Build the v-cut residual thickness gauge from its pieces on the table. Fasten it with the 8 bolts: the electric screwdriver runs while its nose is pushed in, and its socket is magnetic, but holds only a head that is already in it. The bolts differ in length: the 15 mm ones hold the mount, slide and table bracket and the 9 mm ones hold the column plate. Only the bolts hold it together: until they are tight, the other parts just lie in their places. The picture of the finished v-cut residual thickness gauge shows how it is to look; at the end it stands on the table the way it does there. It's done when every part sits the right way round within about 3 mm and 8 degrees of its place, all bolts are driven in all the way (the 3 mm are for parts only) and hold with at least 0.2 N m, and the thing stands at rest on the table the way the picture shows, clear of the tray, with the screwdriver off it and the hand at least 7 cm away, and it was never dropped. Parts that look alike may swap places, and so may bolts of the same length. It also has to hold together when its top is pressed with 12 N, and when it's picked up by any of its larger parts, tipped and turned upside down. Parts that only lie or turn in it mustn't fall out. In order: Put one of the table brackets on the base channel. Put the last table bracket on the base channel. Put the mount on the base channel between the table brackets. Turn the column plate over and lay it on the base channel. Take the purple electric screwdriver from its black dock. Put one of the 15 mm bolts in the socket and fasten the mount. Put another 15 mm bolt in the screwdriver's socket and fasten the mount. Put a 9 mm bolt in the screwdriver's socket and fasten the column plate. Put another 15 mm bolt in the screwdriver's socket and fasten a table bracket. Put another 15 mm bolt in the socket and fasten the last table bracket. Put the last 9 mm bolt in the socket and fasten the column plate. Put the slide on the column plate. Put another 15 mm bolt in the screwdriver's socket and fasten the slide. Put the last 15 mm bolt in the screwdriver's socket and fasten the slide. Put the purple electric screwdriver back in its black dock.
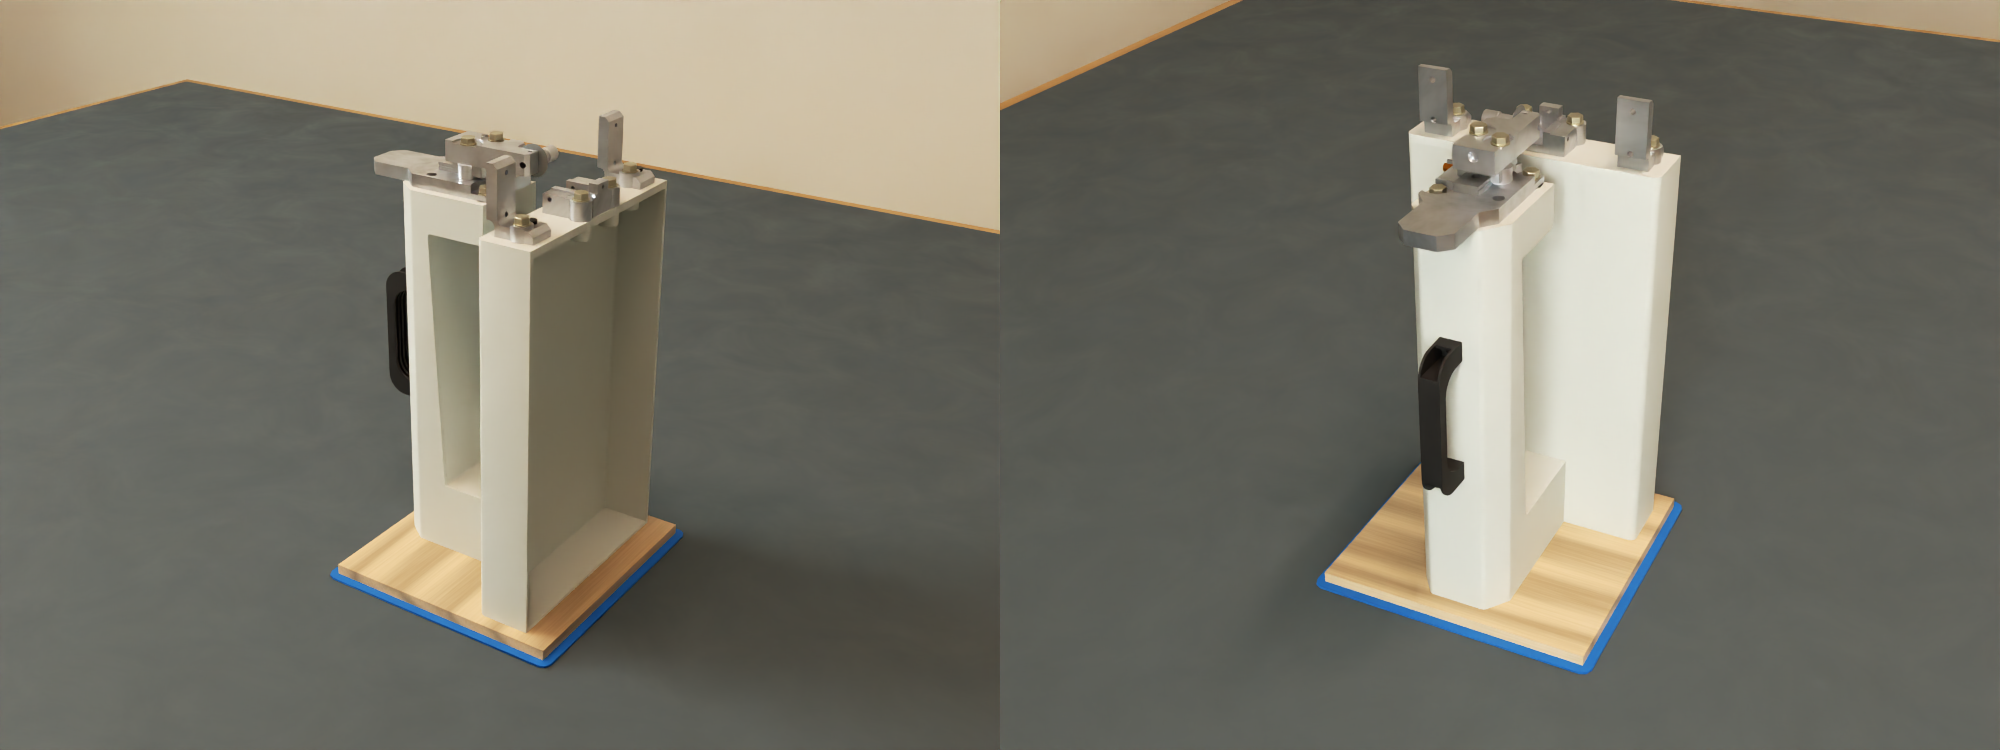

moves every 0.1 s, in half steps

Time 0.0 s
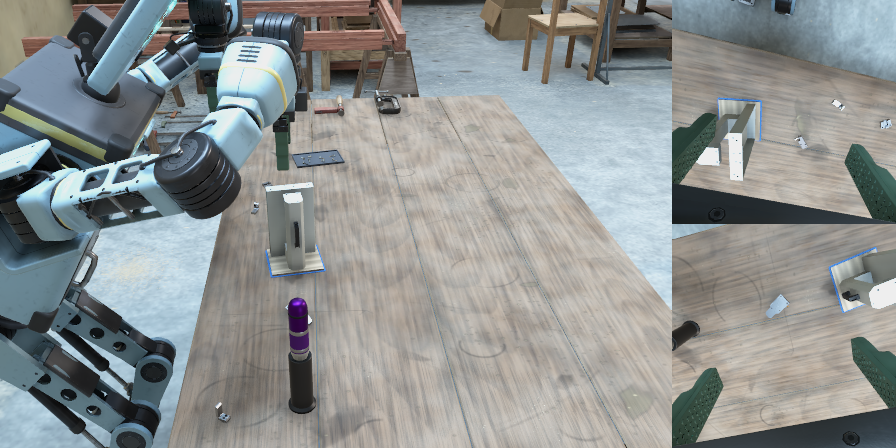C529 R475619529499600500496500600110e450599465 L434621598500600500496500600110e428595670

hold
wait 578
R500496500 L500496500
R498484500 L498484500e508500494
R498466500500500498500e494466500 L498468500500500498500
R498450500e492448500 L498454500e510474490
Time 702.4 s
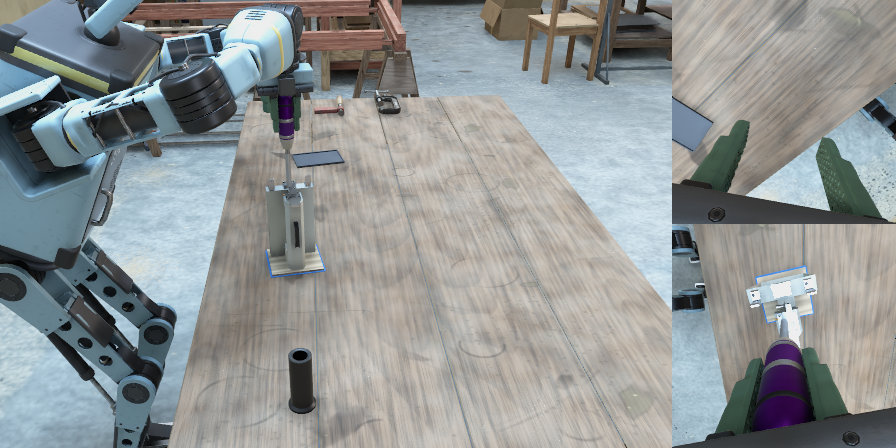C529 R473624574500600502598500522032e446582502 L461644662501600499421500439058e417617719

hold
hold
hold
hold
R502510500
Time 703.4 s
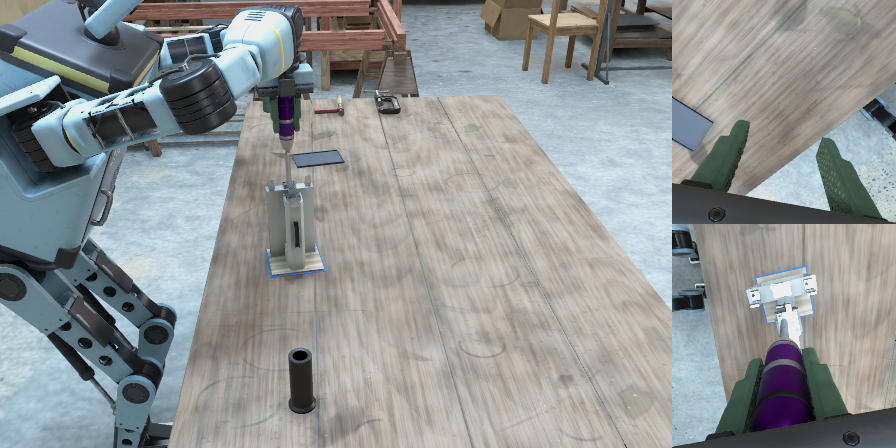C529 R473625574500600502598500522032e446582502 L461644662501600499421500439058e417617719

hold
hold
hold
R500510500
hold
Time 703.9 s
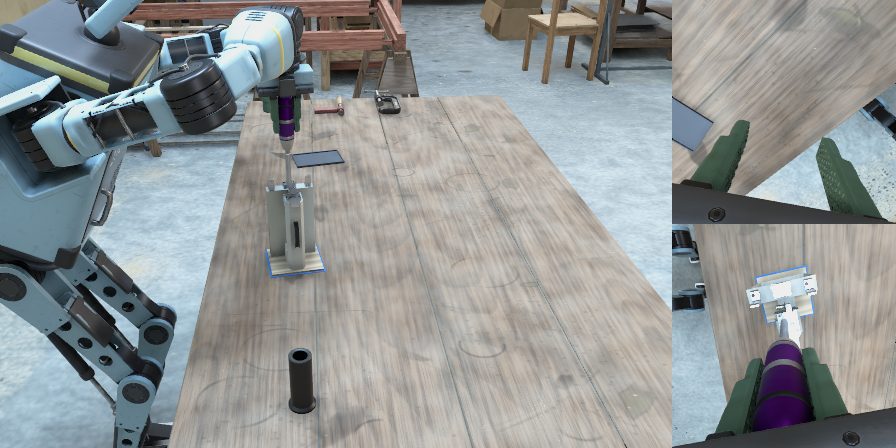C529 R473625574500600502598500522032e446582502 L461644662501600499421500439058e417617719

hold
R500510498
hold
hold
R502510500
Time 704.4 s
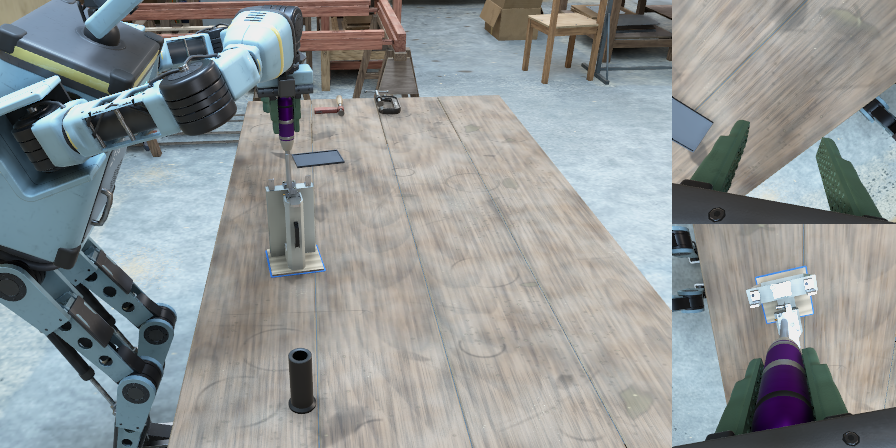C529 R473625574500600502598500522032e446582502 L461644662501600499421500439058e417617719

hold
hold
hold
hold
hold
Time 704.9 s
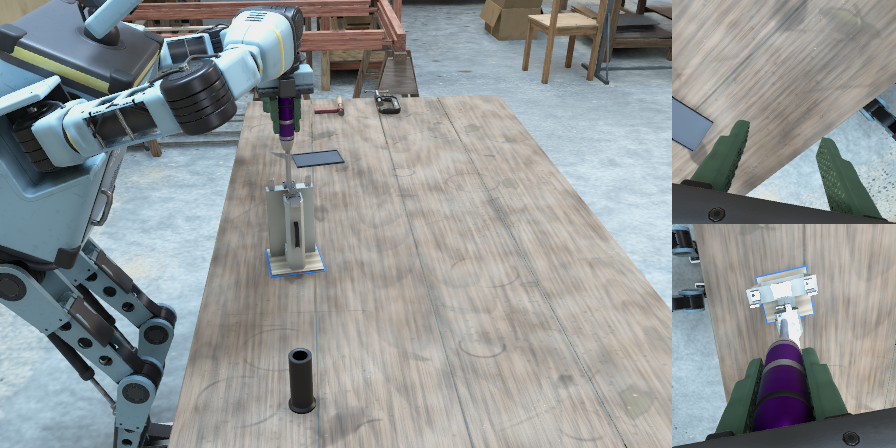C529 R473625574500600502598500522032e446583502 L461644662501600499421500439058e417617719

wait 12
R502502500
R500492500
R500482500
R500472500
R500464494
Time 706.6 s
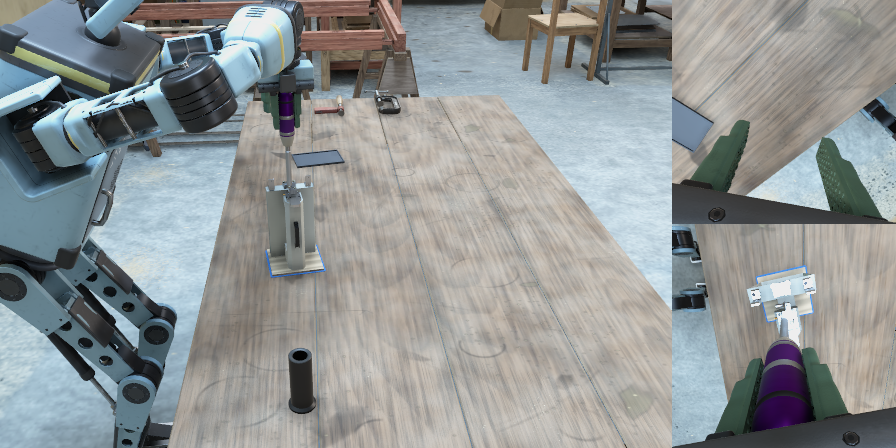C529 R473622574500600501598500522032e446581503 L461644662501600499421500439058e417617719

R499470486
R502482464
R505494438
R510504414
R512508400e467516425
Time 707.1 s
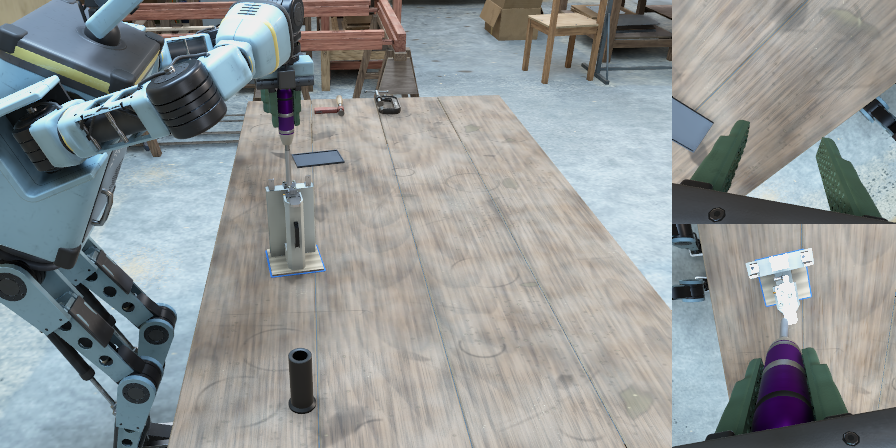C529 R474618562500600502598500522032e442582493 L461644662501600499421500439058e417617719

R510512394
R508514396
R510512398
R510514398e459520438
R512514396
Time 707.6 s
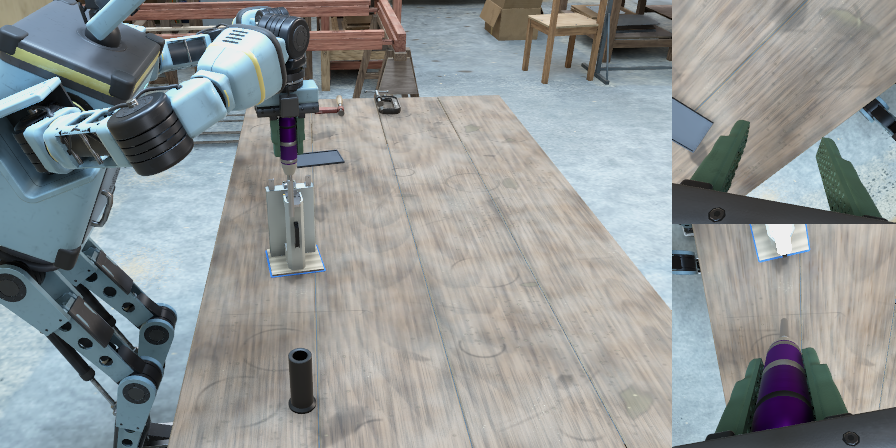C529 R477622534500600502598500522032e431588474 L461644662501600499421500439058e417617719

R512514396
R510520396
R510514396
R508514396
R508512398e457512466
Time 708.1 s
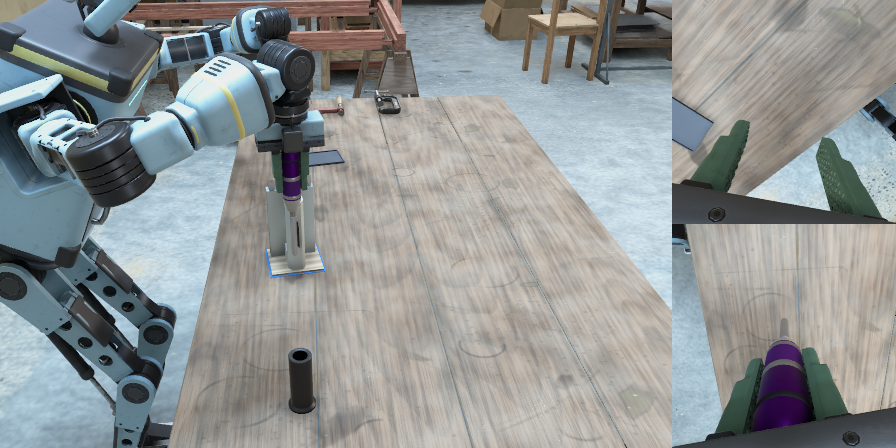C529 R480627506500600502598500522032e420594462 L461644662501600499421500439058e417616719

R508512398
R508512398
R508516396
R510512398
R510514402
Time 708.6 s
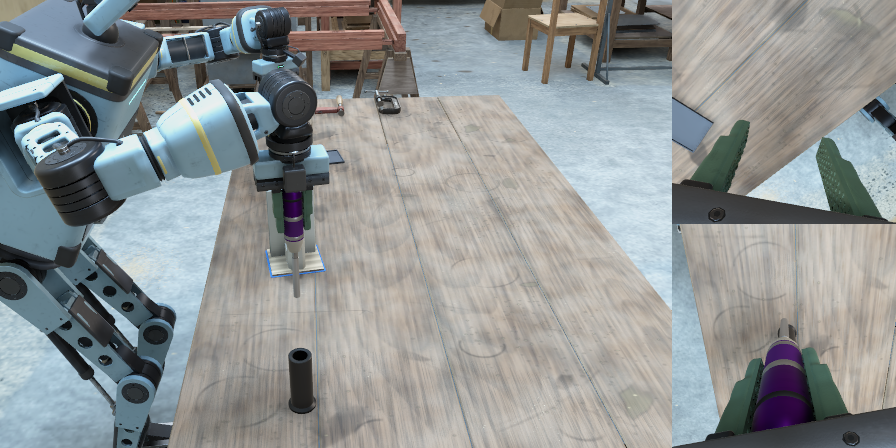C529 R482630478500600502598500522032e412597456 L461644662501600499421500439058e416616719

R510518410
R507526428
R504534454
R501544480
R500552496
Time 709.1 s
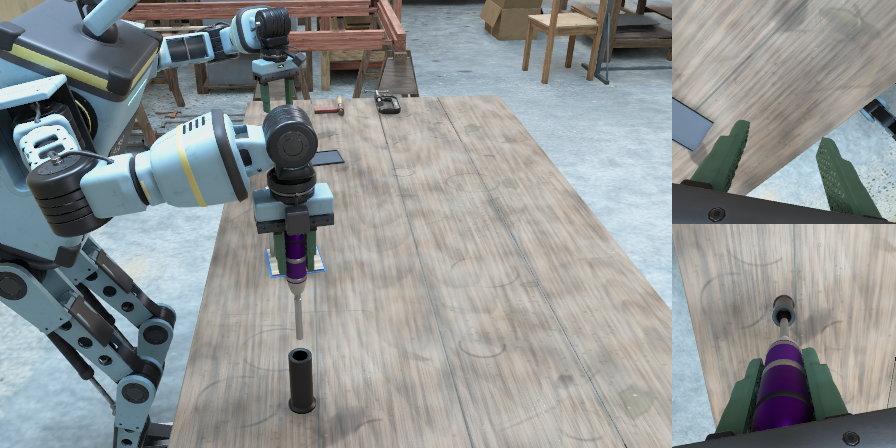C529 R484637462500600502598500522032e409601454 L461644662501600499421500439058e416616719

R500558502
R500562502
R500570502
R500578504e494514496
R500574502
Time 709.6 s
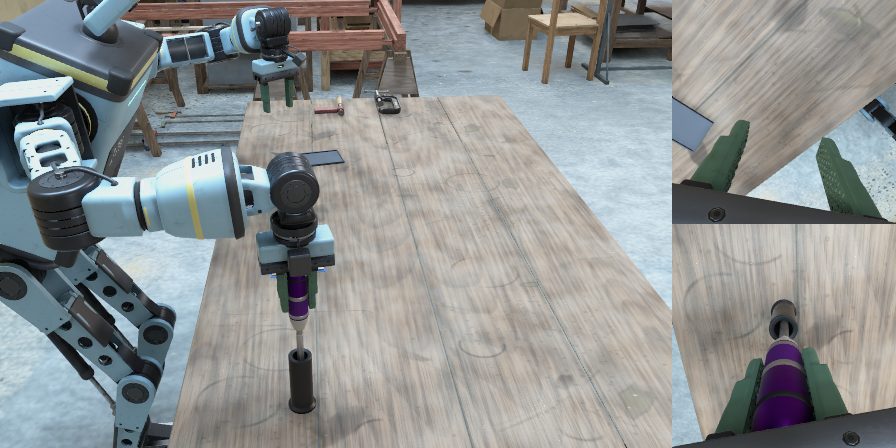C529 R484655462500600502598500522032e408606453 L461644662501600499421500439058e417617719

R500558500
R500540500
R498532500
R500524500
R500522500
